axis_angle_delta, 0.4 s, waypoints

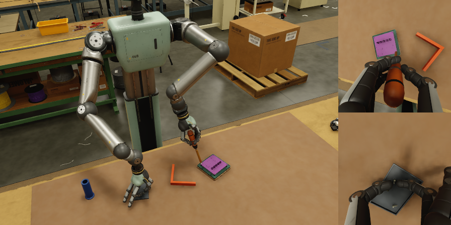R 570 -187 8, 14 5 -99, 38 -93 1, 7, tips 0 -13 129, 23 102 129, 0 11 131, -23 102 129. L 478 131 179, 30 24 -92, 8 -97 -22, 22, tips 0 22 144, 23 4 141, 0 -18 146, -23 -11 147. Base. Camera 1501 -323 1190, -77 25 -59, 34 94 -5

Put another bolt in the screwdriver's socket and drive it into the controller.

right position: -0.2 -0.1 -0.5; rotation: -0.12 -0.85 0.51 0.1; thumb: 0.0 0.0 0.0; index: 0.0 0.0 0.0; middle: 0.0 0.0 0.0; ring: 0.0 0.0 0.1
left position: 0.0 0.0 0.0; gripper: 0.8; thumb: 0.0 -2.0 -0.8; index: 0.0 0.0 0.0; middle: 0.0 1.5 -0.6; ring: 0.0 1.6 -0.7
base: 0.0 0.0 0.0
